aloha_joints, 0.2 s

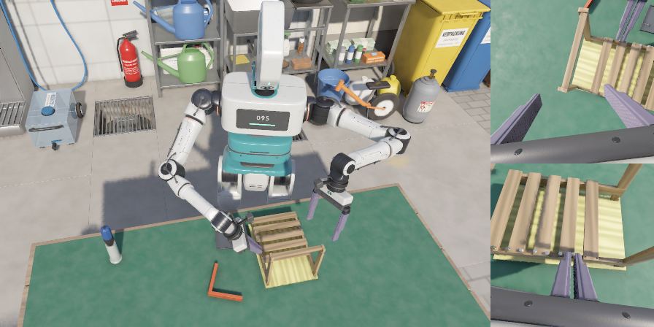R joints 54 22 -68 77 -94 69 -60, 470 16 71, -12 55 -82, 98 22 0, 6. L joints 92 59 -83 113 -95 83 2, 489 235 280, 29 -12 -95, -77 -62 -16, 116. Torso joints 407. Base. Camera 1306 -53 1395, -71 0 -71, -5 100 4
[1.613, 1.028, -1.442, 1.980, -1.660, 1.445, 0.038, 0.90, 0.943, 0.391, -1.193, 1.350, -1.642, 1.200, -1.041, 0.05, 0.407, 0.000, 0.000, 0.000]

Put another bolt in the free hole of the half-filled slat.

[1.613, 1.028, -1.442, 1.980, -1.660, 1.445, 0.037, 0.90, 0.943, 0.393, -1.192, 1.350, -1.640, 1.200, -1.044, 0.00, 0.407, 0.000, 0.000, 0.000]
